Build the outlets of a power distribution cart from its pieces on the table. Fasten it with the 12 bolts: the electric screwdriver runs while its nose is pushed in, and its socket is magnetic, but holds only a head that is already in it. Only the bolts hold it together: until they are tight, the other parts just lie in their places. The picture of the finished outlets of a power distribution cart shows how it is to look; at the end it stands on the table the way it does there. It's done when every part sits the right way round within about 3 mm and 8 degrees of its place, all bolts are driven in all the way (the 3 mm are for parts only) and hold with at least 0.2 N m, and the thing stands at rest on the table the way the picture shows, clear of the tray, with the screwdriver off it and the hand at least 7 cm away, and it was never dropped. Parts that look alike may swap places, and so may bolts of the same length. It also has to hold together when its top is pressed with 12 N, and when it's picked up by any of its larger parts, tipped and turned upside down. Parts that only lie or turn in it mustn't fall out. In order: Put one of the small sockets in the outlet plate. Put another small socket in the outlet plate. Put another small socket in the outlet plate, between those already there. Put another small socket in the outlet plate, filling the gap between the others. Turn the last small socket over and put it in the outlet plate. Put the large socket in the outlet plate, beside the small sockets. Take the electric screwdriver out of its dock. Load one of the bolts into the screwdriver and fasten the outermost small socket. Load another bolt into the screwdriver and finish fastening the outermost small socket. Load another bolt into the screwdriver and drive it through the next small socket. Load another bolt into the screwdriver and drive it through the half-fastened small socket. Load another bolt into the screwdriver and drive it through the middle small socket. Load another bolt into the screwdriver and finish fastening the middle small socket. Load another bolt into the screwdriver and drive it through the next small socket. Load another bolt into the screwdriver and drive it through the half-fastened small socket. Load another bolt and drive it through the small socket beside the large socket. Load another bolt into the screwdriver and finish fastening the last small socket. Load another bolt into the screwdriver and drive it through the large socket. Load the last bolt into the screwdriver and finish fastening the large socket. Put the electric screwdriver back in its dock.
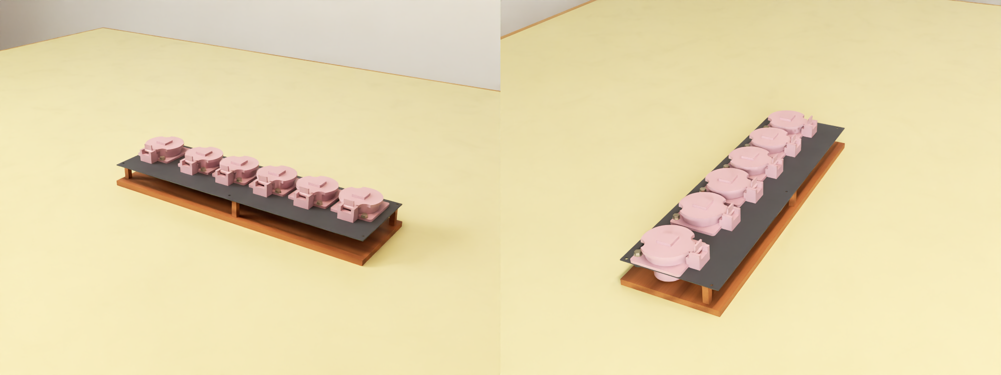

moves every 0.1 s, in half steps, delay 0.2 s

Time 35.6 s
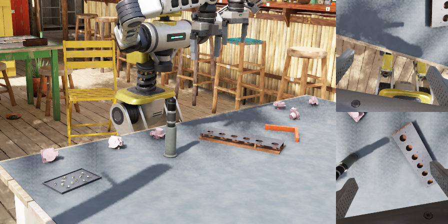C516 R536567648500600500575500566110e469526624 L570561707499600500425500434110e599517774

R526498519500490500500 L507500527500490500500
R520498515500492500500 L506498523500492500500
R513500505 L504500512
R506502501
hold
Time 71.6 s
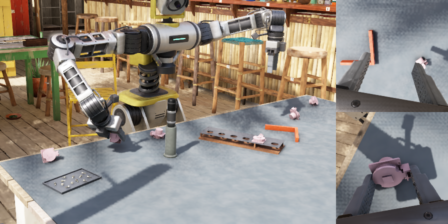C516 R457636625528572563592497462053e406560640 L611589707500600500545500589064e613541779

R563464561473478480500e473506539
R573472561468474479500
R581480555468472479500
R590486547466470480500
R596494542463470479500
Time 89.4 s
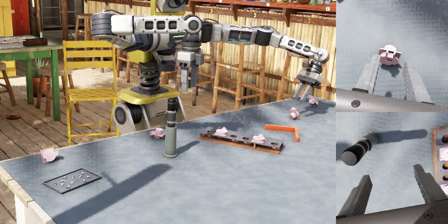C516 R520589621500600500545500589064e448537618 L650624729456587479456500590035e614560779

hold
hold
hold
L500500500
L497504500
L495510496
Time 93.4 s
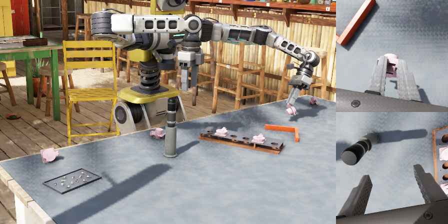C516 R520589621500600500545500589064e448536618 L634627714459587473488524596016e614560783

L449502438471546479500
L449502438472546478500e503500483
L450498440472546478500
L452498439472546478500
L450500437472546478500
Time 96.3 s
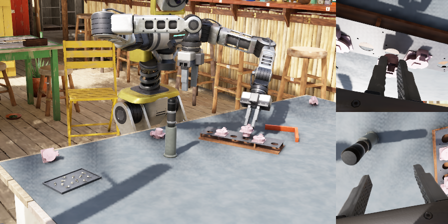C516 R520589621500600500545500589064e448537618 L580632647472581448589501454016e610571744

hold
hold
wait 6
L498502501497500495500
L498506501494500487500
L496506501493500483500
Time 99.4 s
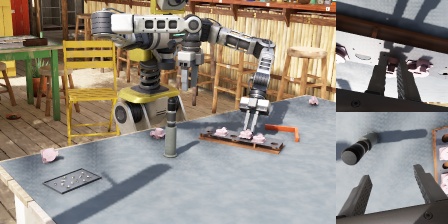C516 R520589621500600500545500589064e448536618 L579637647474581447589499454016e609572743

L498512501
L500510500
L500510500
L500512500
L500500500500500500500
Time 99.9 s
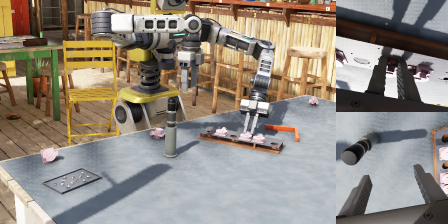C516 R520589621500600500545500589064e448536618 L579639647473581447589500454016e609573743

hold
hold
hold
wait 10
L500502500502502499514
L498502501502502499511
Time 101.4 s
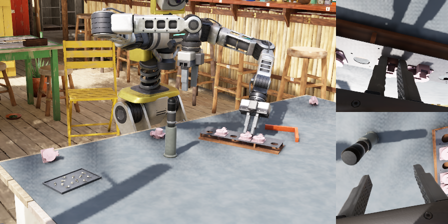C516 R520589621500600500545500589064e448536618 L579639647473581447589500454016e609573743

hold
hold
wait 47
R497500495500504500500 L500496500
R489500488501510502508 L501488502
R474500474502520503500 L503474508
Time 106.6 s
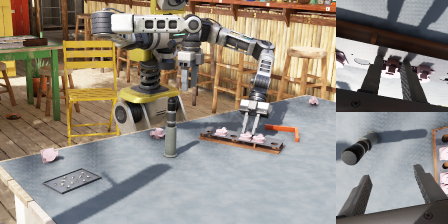C516 R520589621500600500545500589064e448536618 L579639647473581448589500453027e609573743

R459502460505532504500 L505460514502500499500
R445504446505544504500 L514450527506500498500
R435504436505554507500 L522446541511500495500
R433504433504558509500 L531444557517500493500
R434504434504558509500 L535444571520500491500
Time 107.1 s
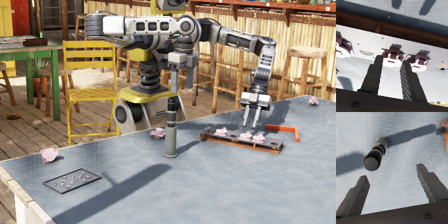C516 R511589612498600503565499576072e441539619 L581631650474582449589500454027e611569747

R434502441504556509500e473506510 L540444580522500489500
R434502449503556510500 L540442584524500488500
R437500456502558513500 L543442585526500489500
R437498464502558513500 L543444585526500489500e501450543
R438496468502556513500 L545444584525500490500
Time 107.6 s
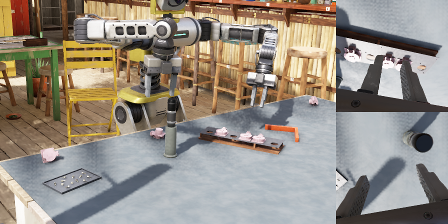C516 R493590596493599510595503531072e432542622 L591616669482592465589499454027e615556759

R439496470500556514500e485500506 L546442585526500489500
R440498471499556516500 L547440584525500487500
R439500472499556516500 L545442581524500488500
R438498471500556517500 L539448573523502491500
R439496470500554517500 L534454562520502491500
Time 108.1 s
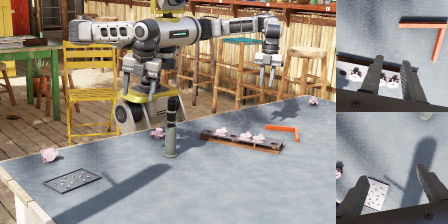C516 R476589587488598517596516478072e428544624 L603600692493599486589500454027e615544771

R440500474498554518500 L524468544513500494500
R439502477497554520500 L513482525508500497500
R441506478497554520500 L505494511504500499500
R442508480497554520500
R442512485495554521500
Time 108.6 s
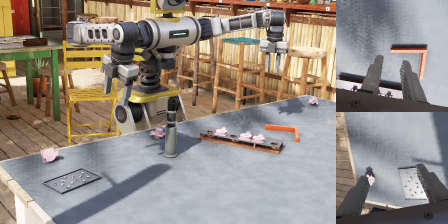C516 R459589580483595524568529433072e426545624 L611589706500600500589500454027e614540778

R442514487495554523500
R443512489495554523500
R445510488495552523500e503494500
R443512489495552523500
R444514491493552525500
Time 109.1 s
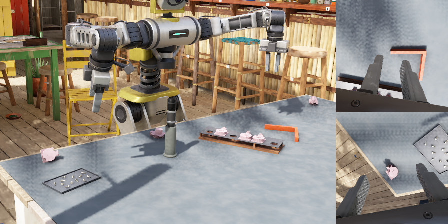C516 R443592576478593531520535409072e425546625 L611589707500600501589500454027e614540778

R443530499492550527500
R445546505491550526500
R447564515491548526500
R452578522491548526500
R453584526491548526500
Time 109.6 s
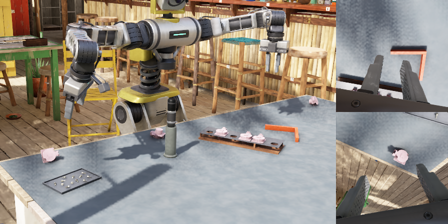C516 R428599576474589538466528410072e425548625 L611589707500600501589500454027e614540778

R455584527490546527500
R458582527491542526500
R460576526492536520500
R466562522493524515500
R476546517496514508500
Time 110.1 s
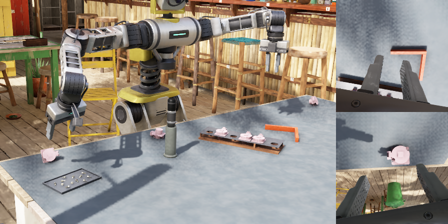C516 R415621583470585543426508433072e421554627 L611589707500600501589500454027e614540778

R486530512498506504500
R493516505
R498506501
R500502500
hold
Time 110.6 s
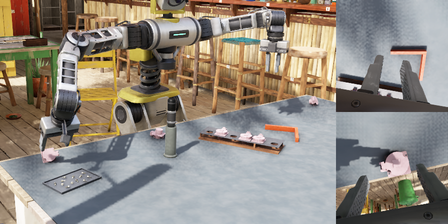C516 R409633587469584545418500443072e420556627 L611589707500600501589500454027e614540778

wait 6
R498502501
R497506502
R492516506
R489524508499500498500e493512505
R487530509
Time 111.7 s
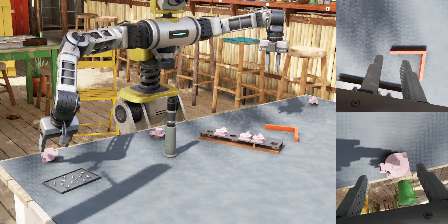C516 R409634587469584545418500443072e420556627 L611589707500600501589500454027e614540778

R486530512 L500498500
R490526510
R491522509500498500500
R495516506
R496508505
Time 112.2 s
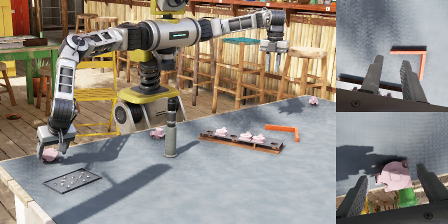C516 R406641590469584544418500442072e420559628 L611589707500600501589500454027e613541778

R500502503
hold
hold
R500500500500500500460
R500500500500500500460
R500500500500500500460
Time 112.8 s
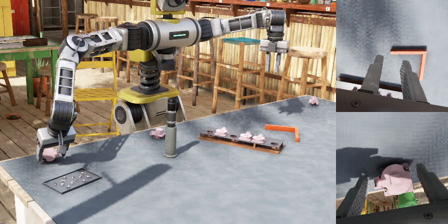C516 R405643591469584544419500442072e419559628 L611589707500600501589500454027e613541778

R500500500500500500490
R500500500500500500490
R500500500500500500490
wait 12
R500498500
R500492500
R502478503
R505464507499500498500
R516450516498500497500
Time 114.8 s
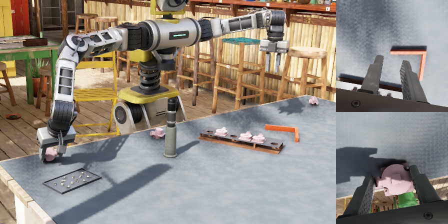C516 R405642591469584544419500442053e419559628 L611589707500600501589500454027e613541778

R531440527497498492500e450488543
R547436538496496491500
R558438547495496489500
R563440551495496486500
R564438552494496485500
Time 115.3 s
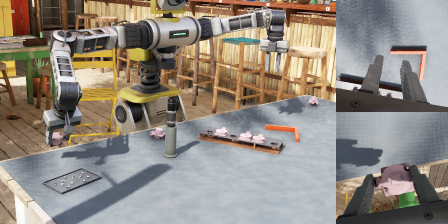C516 R412628596472587541420502440053e407556639 L611589707500600501589500454027e614540778

R565442554494498485500e474492536
R569444552495496486500e481478528
R576454552494496485500e488472518 Le499502498
R584464549493494483500
R588476548493494483500
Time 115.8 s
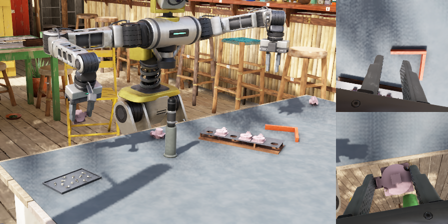C516 R429612610482593533423507437053e398556651 L611589707500600501589500454027e614539778

R593480542492494481500
R596488542490494483500
R599490543490494483500
R600490544489494481500
R600488544489492481500
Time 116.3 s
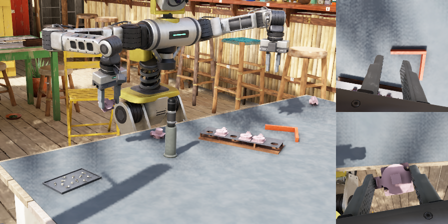C516 R453605622494597523428512432053e398554651 L611589707500600501589500454027e613540778

R602490543490492483500
R601494541490494483500
R600500537487494482500
R603506535487492482500
R604510532488492484500
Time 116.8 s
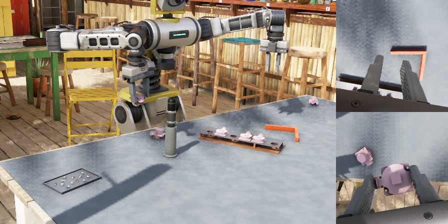C516 R480603632508599511435514426053e405553641 L611589707500600501589500454027e613540778

R605510531487492485500e584498435
R605510531487494485500
R604512532487494485500e601500445
R602514530487494485500e607502454 Le499508498
R603514527486492483500
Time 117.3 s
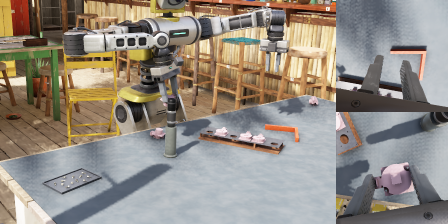C516 R507604641522598499442512420053e425554624 L611589706500600501589500454027e614539778

R600520520485492486500
R598526517486494488500e606514484
R596540510486496488500
R596548503486494488500
R593552500486494488500
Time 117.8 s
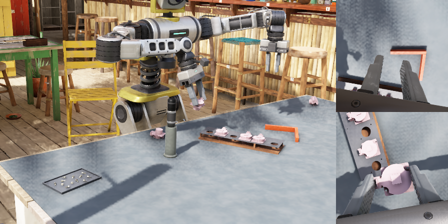C516 R534609647534593488448508415053e455556615 L611589707500600501589500454027e614540778

R592550498486496488500e581530511
R584552501486496490500
R575552498487496492500e566522517
R553548499493496493500
R530544501495498496500
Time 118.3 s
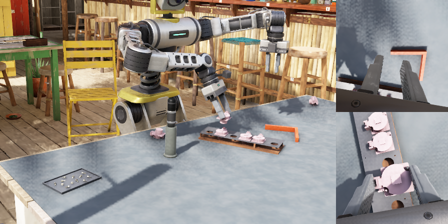C516 R559622647544587478453502412053e477564617 L611590707500600501589501454027e614541778

R513532501
R503518500
R499510498
hold
hold
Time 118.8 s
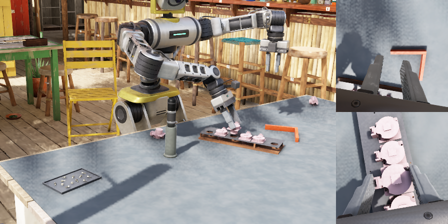C516 R567631647547584475454499411053e485569619 L611589707500600501589500454027e614541778

hold
hold
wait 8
R498500501498500497500
R498502501496500491500
R497504500492498486500
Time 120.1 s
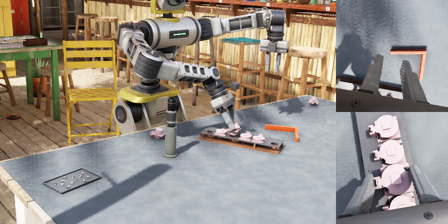C516 R567632647548584474454499411053e484569619 L611589707500600501589500454027e614541778

R497504502490498483500
R495504503492500481500e487516499
R497504502495500486500
R500504500497500492500
R501506502
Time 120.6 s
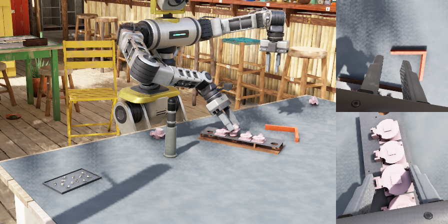C516 R566633647559575469454499411053e481573619 L611589707500600501589500454027e614541778

R498506501
R498504501
R497502502500498503500
R498500501501500504500
R498502501503500505500
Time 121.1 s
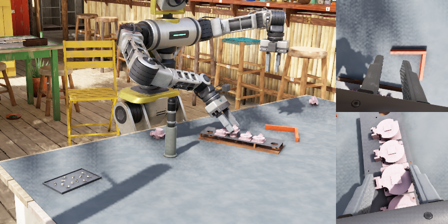C516 R566634647560573468454499411053e480574619 L611589707500600501589500454027e614541778

R498502501504500509500
R498504501506500513500
R500506500506500513500
R500506500506500513500
R500506500506500513500
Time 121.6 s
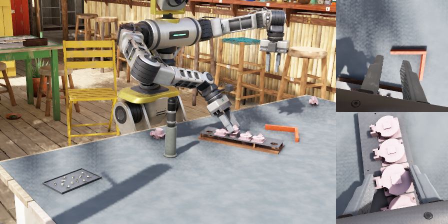C516 R567635647555578471455499411053e482573619 L611589707500600501589500454027e614541778

R502506499505500511500
R500508500504500509500
R500510500
R500512500
R500514500501500502500
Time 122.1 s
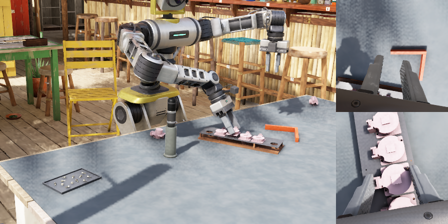C516 R567636647548584475455499411053e484571620 L611589707500600501589500454027e614541778

R500512500
R500510500
R500510500
hold
R500500500
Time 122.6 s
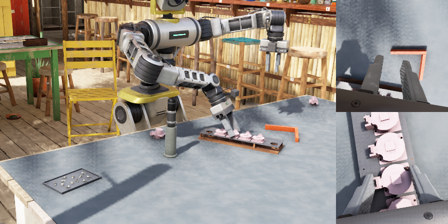C516 R567639647547585475455499411053e485573620 L611589707500600501589500454027e614541778

hold
hold
hold
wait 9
R500500500500500500514
R498500501500500500511
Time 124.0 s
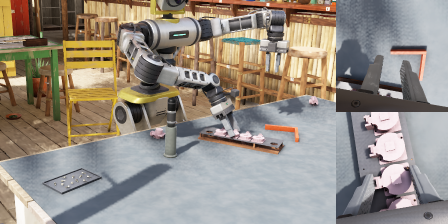C516 R567639647547585475455499411053e485573620 L611589707500600501589500454027e614541778

hold
hold
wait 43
R500496500
R498486501
R496472501
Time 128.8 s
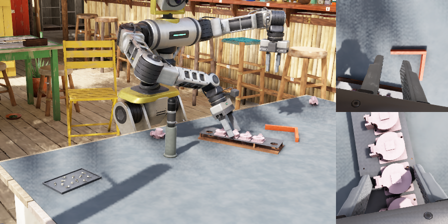C516 R567639647547585475455499411064e485573620 L611589707500600501589500454027e614541778

R489462498501500502500
R477452492502500506500
R466444483504500509500
R453440475508500514500
R444438466508500519500
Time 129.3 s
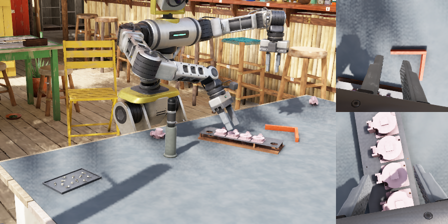C516 R564631647545586476455499411064e482568618 L611589707500600501589500454027e614541778

R441440458511500522500e446446487
R439442455511500522500
R436440452511500522500
R434442451512500524500
R435440453512500524500
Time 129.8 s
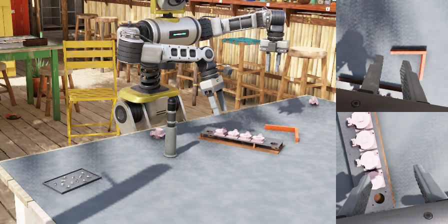C516 R549614637531594483455499411064e468555615 L611589707500600501589500454027e614540778

R436440455512500524500
R438440454511500522500
R442444456509500520500
R449450463508500519500
R459462470506502515500
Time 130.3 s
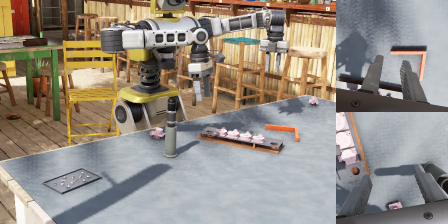C516 R532598625511599494455500411064e455548615 L611589707500600501589500454027e614541778

R474476481504502509500
R486488490
R495496496500500503500
hold
hold
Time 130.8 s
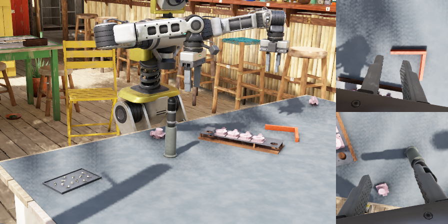C516 R522589618501600500455500411064e450545616 L611589707500600501589500454027e614541778

R500500500
hold
B499500498
R494500499 L498500494500502500500 B495500491
R482500496500504500500 L494500482500504500500 B490500480
R468500493502508499500 L489498471500506500500 B485500469
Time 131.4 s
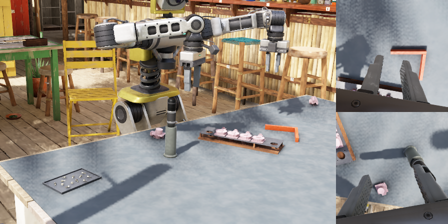C516 R522589618500600499455499411064e451545616 L611589706500600501589500454027e614541778

R463500492502508499500 L487498465500508500500 B481501460
R462500495500508500500 L487500465500510500500 B476501452
R464498498500508500500 L485500469500508500500 B472502444
R464498498500508500500 L482498471499508498500 B469502436
R467500499500508500500 L483498473499508498500 B467502430
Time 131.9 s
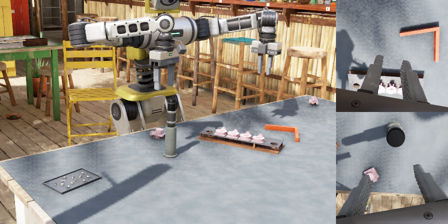C516 R494589621500600500439500420064e423546631 L598589691500600501578501438027e612540761

R471500501500506500500 L485500476500506500500 B464502426
R478500503500504500500 L486500483500504500500 B462503423
R485498506500504500500 L489500491498504501500 B462503421
R491498504 L493500493 B462503420
R494500502 L497502495500502500500 B462503421
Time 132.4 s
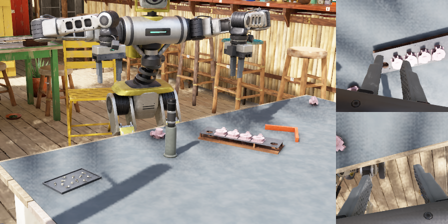C516 R444589642500600500417500444064e380547673 L565589674500600501554501416027e599539737

R498500501 L500500500 B463503423
R504500499 L505500504499498498500 B465502427
R510500493501498502500 L511500505 B467502432
R515500490501496502500 L515500507500496500500 B470502439
R521500488500494500500 L521500509501494502500 B474501446
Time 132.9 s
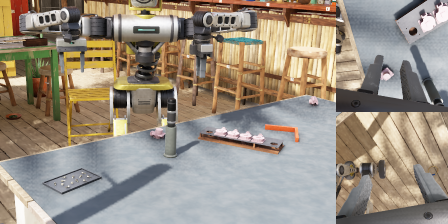C516 R405589678500600500404500472064e353548726 L530589672501600501527500404027e582539721

R523500484500494500500 L527502510501494502500 B478501454
R523502481500494500500 L529502509500494500500 B482501463
R528500478500492500500e515488472 L533500511500492500500 B487500473
R530500476500492500500 L535500512500492500500 B492500483
R530500474500492500500 L535500512500492500500
